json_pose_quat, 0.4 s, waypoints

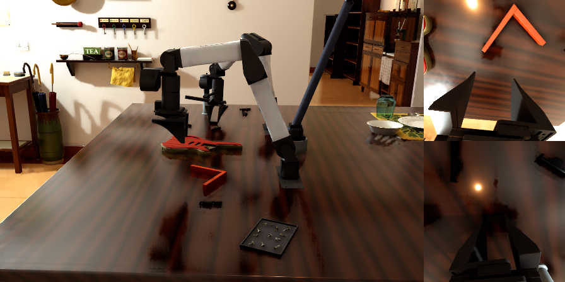R 328 -387 779, 4 12 -99, 97 -24 1, 40. L 400 297 889, 3 2 -100, 1 100 2, 75. Camera 263 1599 1262, 4 -96 -28, -100 -4 1
{"right": {"position": [0.328, -0.387, 0.779], "rotation": [0.034, -0.784, -0.617, -0.053], "gripper": 0.040}, "left": {"position": [0.400, 0.297, 0.889], "rotation": [0.014, 0.006, 1.000, 0.010], "gripper": 0.075}}

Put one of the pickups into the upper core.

{"right": {"position": [0.329, -0.386, 0.779], "rotation": [0.033, -0.784, -0.618, -0.053], "gripper": 0.034}}
